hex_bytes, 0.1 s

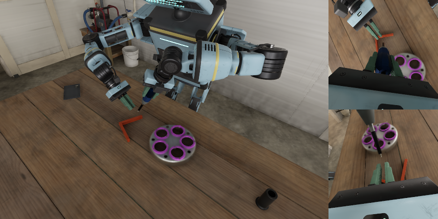R -139 582 667, 64 64 -43, -57 2 -82, 10. L -44 458 605, -39 88 26, 92 36 17, 33. Base. Camera 713, 3 67 75, 100 -4 0

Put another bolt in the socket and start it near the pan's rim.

78F7FD75D8077BF896E8379B89A7AD78D7A47E6FFF800800800
